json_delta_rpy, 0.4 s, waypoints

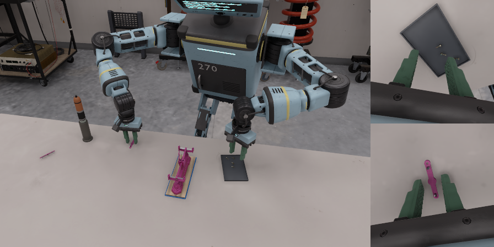R 471 -284 18, -1 4 -100, 23 -97 -4, 28. L 459 200 102, 0 0 -100, -43 -90 0, 42. Base. Camera 1295 331 861, -74 -31 -60, -39 92 0

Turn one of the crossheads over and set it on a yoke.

{"right": {"position": {"x": -0.3, "y": 0.4, "z": -5.9}, "rotation": {"roll": 0.0, "pitch": -0.1, "yaw": 0.0}}, "left": {"position": {"x": 0.0, "y": 0.1, "z": 0.1}}, "base": {"forward": -0.1, "left": 0.2, "turn_left": 0.0}}
